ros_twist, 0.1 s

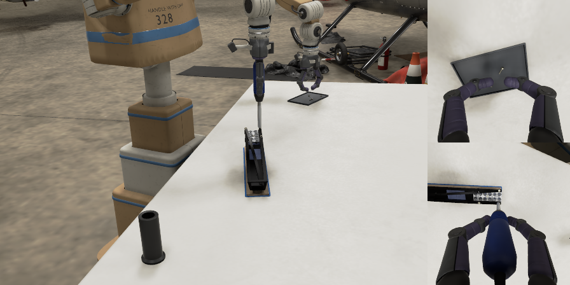R 486 -163 188, -3 2 -100, -45 89 3, 25, tips 0 -21 146, 0 20 146. L 453 388 31, 0 0 -100, 44 90 0, 17, tips 0 17 130, 0 -16 131. Base. Camera 1042 -1380 558, -47 80 -37, 87 49 -6

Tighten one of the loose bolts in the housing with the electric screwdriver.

right_twist: {linear: {x: 0.000, y: 0.000, z: 0.000}, angular: {x: 0.00, y: 0.00, z: 0.00}}
right_gripper: {position: 0.010}
right_thumb: {thumb_x: 0.000, thumb_y: 0.000, thumb_z: 0.000}
right_index: {index_x: 0.000, index_y: 0.000, index_z: 0.000}
left_twist: {linear: {x: 0.000, y: 0.000, z: 0.000}, angular: {x: 0.00, y: 0.00, z: 0.00}}
left_gripper: {position: 0.017}
left_thumb: {thumb_x: 0.000, thumb_y: 0.000, thumb_z: 0.000}
left_index: {index_x: 0.000, index_y: 0.000, index_z: 0.000}
cmd_vel: {linear: {x: 0.000, y: 0.000}, angular: {z: 0.00}}
